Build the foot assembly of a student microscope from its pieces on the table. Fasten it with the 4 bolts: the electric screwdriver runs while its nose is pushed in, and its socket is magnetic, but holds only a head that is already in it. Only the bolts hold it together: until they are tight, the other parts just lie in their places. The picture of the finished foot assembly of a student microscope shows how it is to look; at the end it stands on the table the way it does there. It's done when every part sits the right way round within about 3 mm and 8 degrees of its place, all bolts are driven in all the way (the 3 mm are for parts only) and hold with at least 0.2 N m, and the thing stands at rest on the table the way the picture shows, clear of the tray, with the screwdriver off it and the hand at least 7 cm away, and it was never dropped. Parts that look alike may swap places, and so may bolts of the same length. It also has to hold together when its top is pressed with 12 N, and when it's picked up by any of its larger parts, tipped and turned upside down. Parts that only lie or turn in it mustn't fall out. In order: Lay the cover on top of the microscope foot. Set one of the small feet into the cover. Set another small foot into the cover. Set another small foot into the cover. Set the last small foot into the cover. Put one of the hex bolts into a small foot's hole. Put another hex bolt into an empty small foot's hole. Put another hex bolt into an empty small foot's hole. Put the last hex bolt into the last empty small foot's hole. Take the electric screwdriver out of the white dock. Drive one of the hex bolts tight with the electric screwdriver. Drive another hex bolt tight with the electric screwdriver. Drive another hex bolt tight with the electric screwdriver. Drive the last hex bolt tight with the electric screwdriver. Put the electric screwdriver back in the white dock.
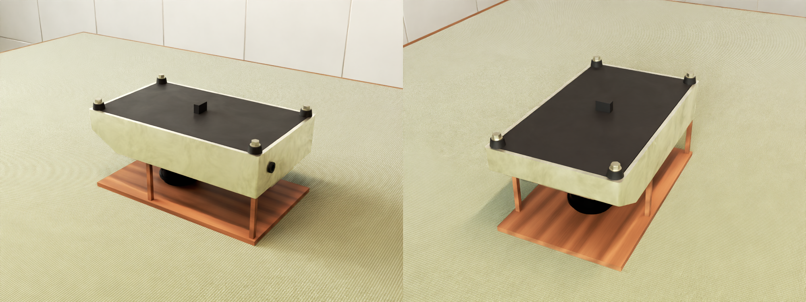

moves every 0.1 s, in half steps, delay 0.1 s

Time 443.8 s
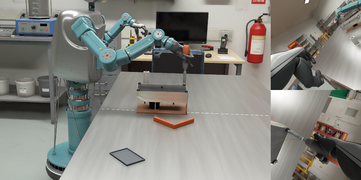C516 R569587674534543416590511542000t565597579i521531572m506530568e467590692 L517585903533591473430543557015t517475606i517432608m507456574e436600923

R498500501
hold
hold
hold
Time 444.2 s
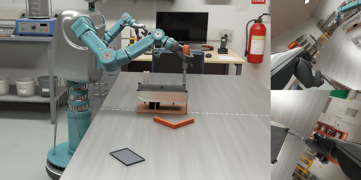C516 R569587674534543416590511542000t565597579i521531572m506530568e467590692 L517585903533591473430543557015t517475606i517432608m507456574e436600923

R500504500
R500506500
hold
R500508500
hold
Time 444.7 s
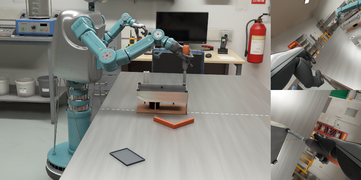C516 R569587674534543416590511542000t565597579i521531572m506530568e467590692 L517585903533590473430543557015t517475606i517432608m507456574e436600923

R500508500
hold
R500508500
hold
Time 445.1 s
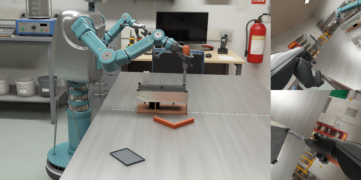C516 R569588674534543416590511542000t565597579i521531572m506530568e467590692 L517585903533590473430543557015t517475606i517432608m507456574e436600923

R500510500
hold
hold
hold
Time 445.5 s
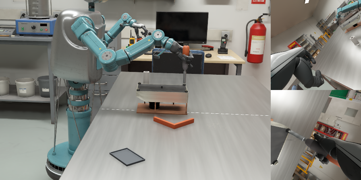C516 R569588674534543417590511542000t565597579i521531572m506530568e467590692 L517585903533590473430543557015t517475606i517432608m507456574e436600923

hold
R501508502
R501510502
hold
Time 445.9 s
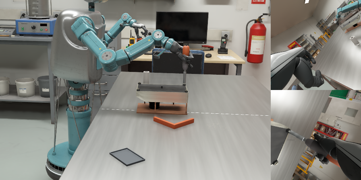C516 R569588674534543417590511542000t565597579i521531572m506530568e467590692 L517585903533590473430543557015t517475606i517432608m507456574e436600923

hold
hold
R498508501
hold
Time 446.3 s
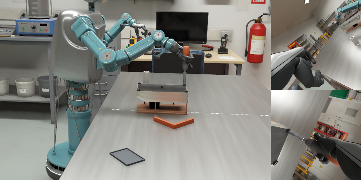C516 R569588674534543417590511542000t565597579i521531572m506530568e467590692 L517585903533590473430543557015t517475606i517432608m507456574e436600923

R500510500
hold
hold
hold
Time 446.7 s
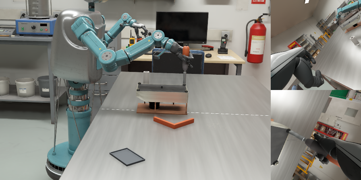C516 R569589674534543417590511542000t565597579i521531572m506530568e467590692 L517585903533590473430543557015t517475606i517432608m507456574e436600923

hold
hold
R500510500
hold
